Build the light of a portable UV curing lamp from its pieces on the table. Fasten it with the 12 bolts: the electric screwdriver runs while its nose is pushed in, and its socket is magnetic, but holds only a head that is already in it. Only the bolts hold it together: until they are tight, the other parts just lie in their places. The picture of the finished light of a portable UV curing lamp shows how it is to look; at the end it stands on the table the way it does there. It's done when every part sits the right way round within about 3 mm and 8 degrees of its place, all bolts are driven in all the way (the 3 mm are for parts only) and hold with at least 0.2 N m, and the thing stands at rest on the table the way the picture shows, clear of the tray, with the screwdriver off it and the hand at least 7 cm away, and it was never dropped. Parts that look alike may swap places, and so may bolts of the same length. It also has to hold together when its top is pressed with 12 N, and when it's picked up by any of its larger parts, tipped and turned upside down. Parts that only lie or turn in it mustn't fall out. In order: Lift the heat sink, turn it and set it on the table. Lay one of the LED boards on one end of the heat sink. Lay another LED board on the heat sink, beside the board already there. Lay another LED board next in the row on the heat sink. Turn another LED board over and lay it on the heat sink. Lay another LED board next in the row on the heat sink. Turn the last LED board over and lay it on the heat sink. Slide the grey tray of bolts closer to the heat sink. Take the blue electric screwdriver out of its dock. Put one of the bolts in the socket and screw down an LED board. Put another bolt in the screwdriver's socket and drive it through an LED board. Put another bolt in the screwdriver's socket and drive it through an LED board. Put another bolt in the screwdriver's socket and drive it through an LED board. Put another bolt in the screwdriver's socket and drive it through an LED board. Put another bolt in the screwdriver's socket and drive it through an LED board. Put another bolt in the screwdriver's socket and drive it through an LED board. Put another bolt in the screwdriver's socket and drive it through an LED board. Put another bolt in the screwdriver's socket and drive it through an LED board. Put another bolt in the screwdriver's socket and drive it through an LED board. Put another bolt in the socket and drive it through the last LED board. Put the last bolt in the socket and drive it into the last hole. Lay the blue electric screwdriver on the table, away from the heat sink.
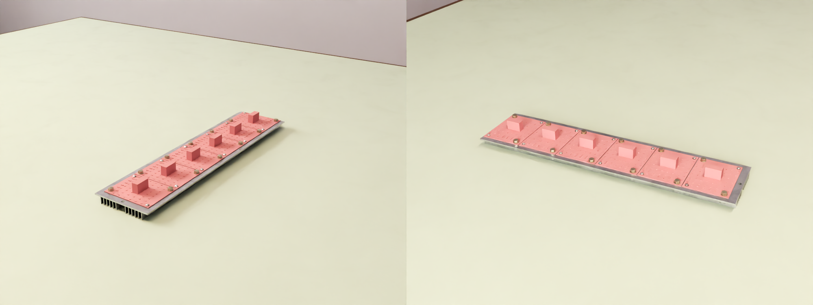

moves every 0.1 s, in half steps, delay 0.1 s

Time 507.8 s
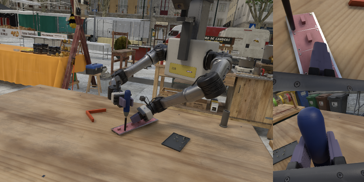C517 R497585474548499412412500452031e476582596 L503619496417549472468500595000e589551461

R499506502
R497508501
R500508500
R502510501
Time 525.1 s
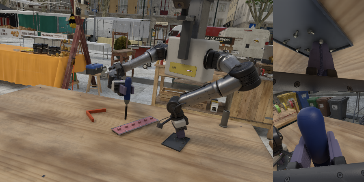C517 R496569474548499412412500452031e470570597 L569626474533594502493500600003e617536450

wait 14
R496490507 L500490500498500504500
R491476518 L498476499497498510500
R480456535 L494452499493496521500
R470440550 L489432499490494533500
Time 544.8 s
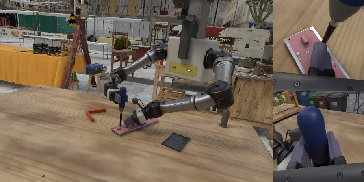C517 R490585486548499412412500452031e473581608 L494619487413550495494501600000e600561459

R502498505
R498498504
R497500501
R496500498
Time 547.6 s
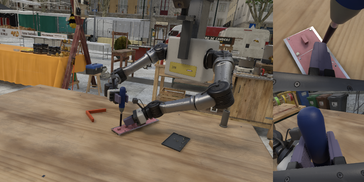C517 R490585486548499412412500452031e474582608 L494619488413550495494501600000e600561459

hold
R498504504
R497504501
R498504499
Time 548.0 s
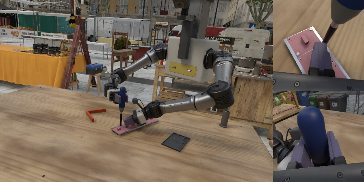C517 R490585486548498413413500452031e474582608 L494619487413550495494501600000e600561459

R500502496
R504502497
R504502500
R504504505
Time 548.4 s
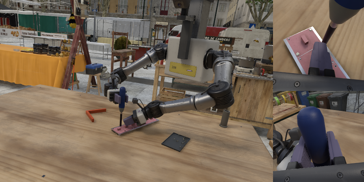C517 R490585486548499413413501452031e474581608 L494619487413550495494501600000e600561459

R502504505
hold
R499506502
R498508499
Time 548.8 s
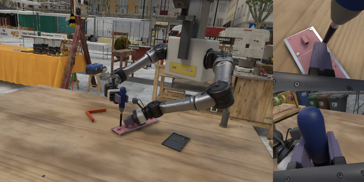C517 R490585486548498412412500452031e474582608 L494619487413550495494501600000e600561459

R500510500
R502510501
R504510502
R504510502
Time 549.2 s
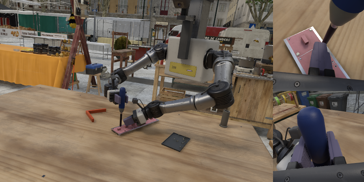C517 R490586486548498413413501452031e474582608 L494619487413550495494501600000e600561459

hold
R502510501
hold
hold
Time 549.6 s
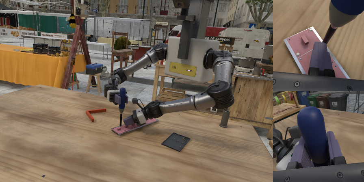C517 R490586486548499413413500452031e474582608 L494619487413550495494501600000e600561459

hold
hold
R504510502
hold
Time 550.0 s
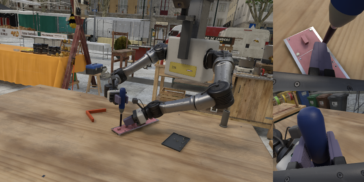C517 R490586486548499413413500452031e474582608 L494619487413550495494501600000e600561459

hold
hold
hold
R502510501
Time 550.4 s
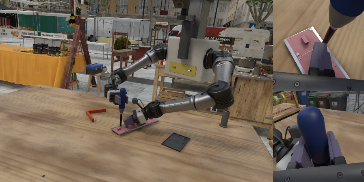C517 R490587486548499413413500452031e474582608 L494619487413550495494501600000e600561459

hold
hold
hold
hold
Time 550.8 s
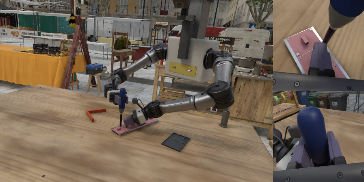C517 R490587486549499413413500451031e474582608 L494619487413550495494501600000e600561459

R502510501
hold
hold
hold
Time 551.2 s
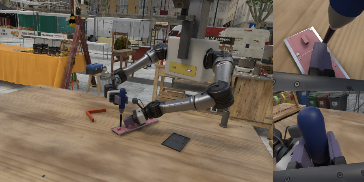C517 R490587486549499413413501451031e474583608 L494619487413550495494501600000e600561459

R504510500
hold
hold
hold
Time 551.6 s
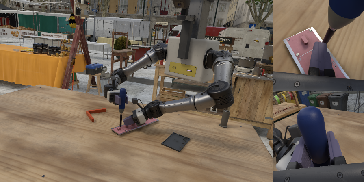C517 R490587486549499413413500451031e474582608 L493619487413550495494501600000e600561459

hold
R504510502
hold
hold
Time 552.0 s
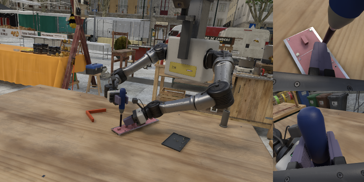C517 R490587486548499413413500452031e474582608 L493619487413550495494501600000e600561459

hold
hold
hold
hold
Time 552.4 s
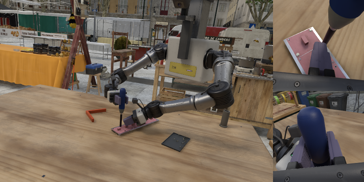C517 R490587486548499413413500452031e474583608 L493619487413550495494501600000e600561459

hold
hold
hold
hold
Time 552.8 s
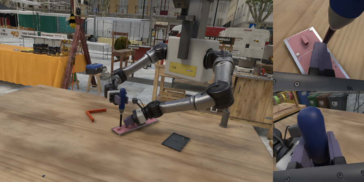C517 R490587486548499413413500452031e474583608 L493619487413550495494501600000e600561459

hold
hold
hold
hold
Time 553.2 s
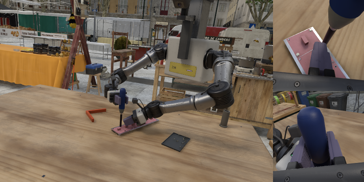C517 R490587486548499413413500452031e474583608 L494619487413550495494501600000e600561459

hold
hold
hold
hold
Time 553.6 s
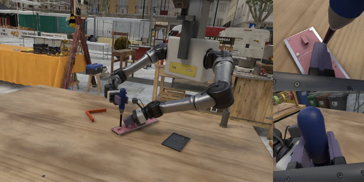C517 R490587486548499413413500452031e474583608 L494619487413550495494501600000e600561459

hold
hold
hold
hold
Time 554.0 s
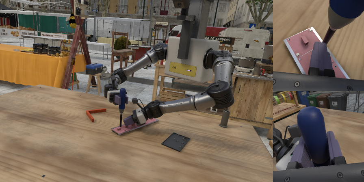C517 R490587486548499413413500452031e474583608 L494619487413550495494501600000e600561459

hold
hold
hold
hold
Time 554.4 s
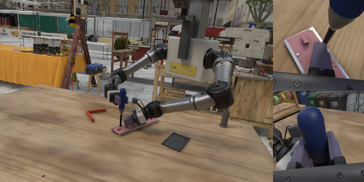C517 R490587486548499413413500452031e474583608 L494619487413550495494501600000e600561459

hold
hold
hold
hold
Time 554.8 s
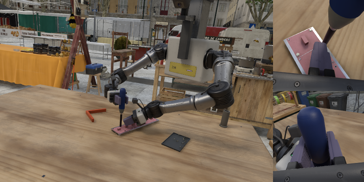C517 R490587486548499413413500452031e474583608 L494619487413550495494501600000e600561459

hold
hold
hold
hold
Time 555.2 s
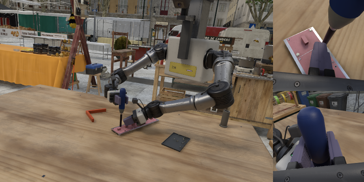C517 R490587486548499413413500452031e474583608 L494619487413550495494501600000e600561459

hold
hold
hold
hold
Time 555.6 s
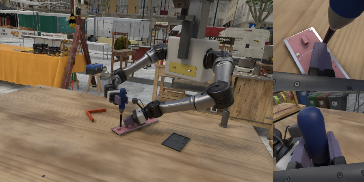C517 R490587486548499413413500452031e474583608 L494619487413550495494501600000e600561459

hold
hold
hold
hold
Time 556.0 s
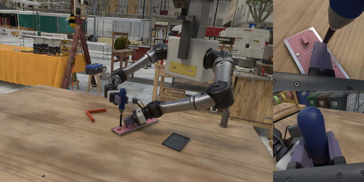C517 R490587486548499413413500452031e474583608 L494619487413550495494501600000e600561459

hold
hold
hold
hold
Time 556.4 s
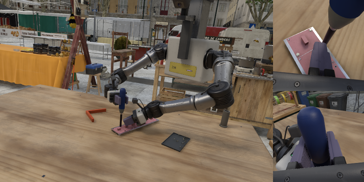C517 R490587486548499413413500452031e474583608 L494619487413550495494501600000e600561459

hold
hold
hold
hold
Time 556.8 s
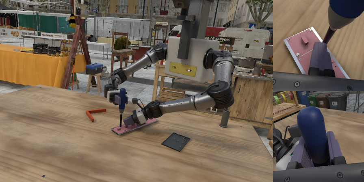C517 R490587486548499413413500452031e474583608 L494619487413550495494501600000e600561459

hold
hold
hold
hold
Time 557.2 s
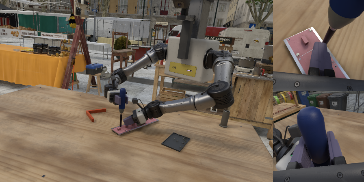C517 R490587486548499413413500452031e474583608 L494619487413550495494501600000e600561459

hold
hold
R504508500
R502498501
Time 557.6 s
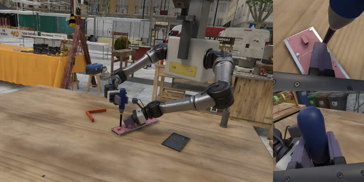C517 R490587486548499413413500452031e474583608 L494619487413550495494501600000e600561459

R500484500
R500470500
R502452501
R500436500e474456502
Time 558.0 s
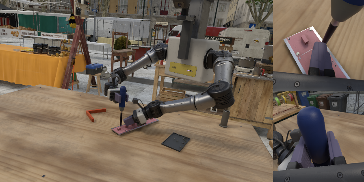C517 R490583486548498412412500452031e473581608 L494619488413550495494501600000e601561459

R498432499 L502504501502500496500
R500440500 L500490500506498492500
R503460499 L504476497513496484514
R501480498 L520462492523494469510
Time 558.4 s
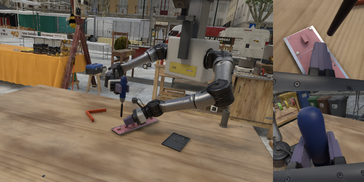C517 R490570486548499413413500452031e468572608 L494618488415553496493498600000e600559459

L545464487532490456500
L575480478536486449500
L594500475534484448500
L586506477526484455500
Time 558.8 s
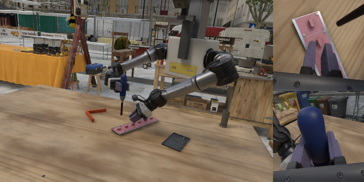C517 R490569486548499412412500452031e468571608 L505612485435576504482479596012e596534456

L567504483519486465500
L555504486514490469500
L551504484513490471500e474432527
L560504480513486466500e511472501
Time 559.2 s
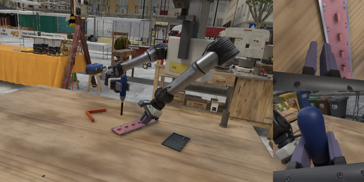C517 R490569486548498412412500452031e468571608 L519613481455589510467473590010e592513459

L579506478515482458500e552512473
L591506477518480453500e572534461
L602506474517476446500e578546462
L611502470516474439500e573546468
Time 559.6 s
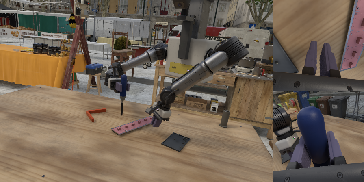C517 R491569486548498412412500452031e468571608 L536613477480597517448475582010e600512456

L615504470511472436500e563548474
L609510473507472438500e550550481
L579528487503482456500e533556488
L545544501501492480500e523558491
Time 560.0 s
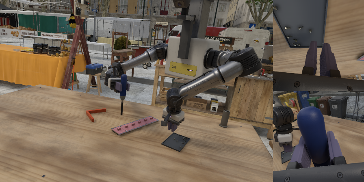C517 R490569486548498412412500452031e468571608 L558615471518595524427496568010e614521451

L519540507
L508530506e508532497
L504518502
L502504501
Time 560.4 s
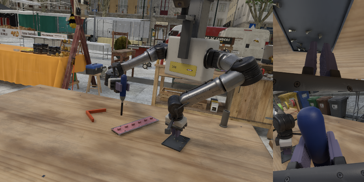C517 R490569486548499412412500452031e468571608 L562622473522594525426499567010e617530450

hold
hold
hold
hold
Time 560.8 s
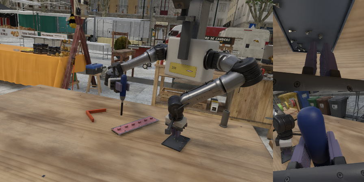C517 R490569486548499412412500452031e467571608 L562622473522594525426499567010e617531449

hold
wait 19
L502504501
L503510504e505516498
Re500496500 L503516504
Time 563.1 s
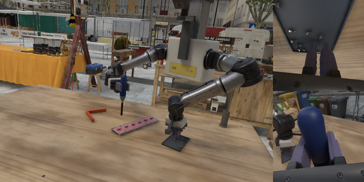C517 R490569486548498412412500452031e467571608 L562622473522594525426499567010e617531449

L503516504e509524500
L500510500
L504514500
hold
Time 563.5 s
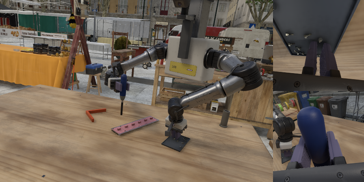C517 R490569486548499413413500452031e468570608 L563625473522594525426499567010e619536450

L500502500
L498502499500500500497
hold
hold
L500502500500500500509
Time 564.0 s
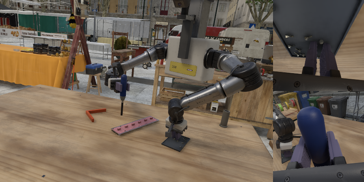C517 R490569486548498413412500452031e468570608 L563626474522594525426500567010e619536450

L500502500500500500497
hold
hold
hold
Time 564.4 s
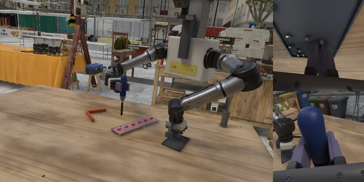C517 R490569486548498412412500452031e468570608 L563626473522594525426500567008e619536450

hold
hold
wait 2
L500502500500500500496
hold
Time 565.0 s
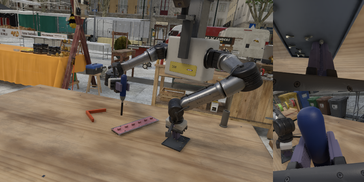C517 R490569486548498412412500452031e468570608 L563626473522594525426500567002e619536450

hold
L500502500500500500509
hold
hold
hold
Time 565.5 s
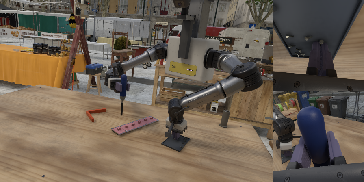C517 R490569486548498412412500452031e468570608 L563626473522594524426500567002e619536450

hold
hold
hold
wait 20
R505494498 L497496501500500504500
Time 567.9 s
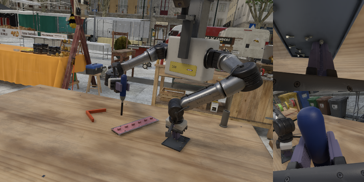C517 R490569486548498412412500452031e468570608 L563626473522595524426500567002e619536450

R521484495 L496484500496504512500
R541466490 L493464496492508523509
R560446484 L492442494488512536500
R565438484 L482430495481516549500
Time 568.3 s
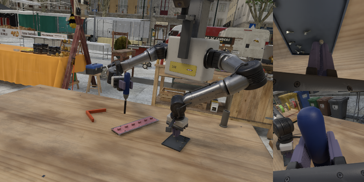C517 R496564485548498412412500452031e467568607 L562621473511597520429494570003e623534449

R554448488 L464434504476518555500
R535466493 L442450515473520556500
R517482498 L419470525470520557500
L406482530467520555500
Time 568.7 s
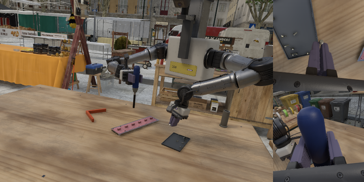C517 R506555482548498412412500452031e464559602 L553609474475597503444483581003e634529448

L400486531464518556500
L401486530462516555500
L401486530459514553500
L404486529459512548500
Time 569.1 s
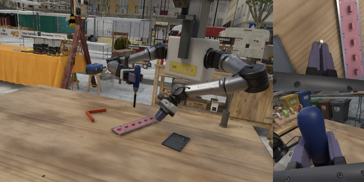C517 R506555482548498413413500452031e464558602 L533606480440579485461488591003e627537449

L407492526465508541500
L416498524476506528500
L425502517486502513500
L439504513
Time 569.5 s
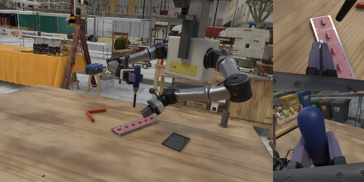C517 R506555482548498412412500452031e464558602 L515604486422557475469499595003e614549452

L456504506
L473504504500500500500
hold
hold
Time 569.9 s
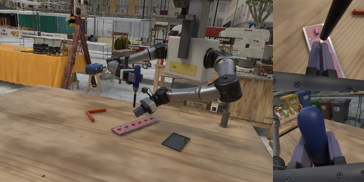C517 R506555482548498412412500452031e464558602 L506605487421556474469500595003e605551455

hold
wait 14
R497500501
R495508504
R494516508
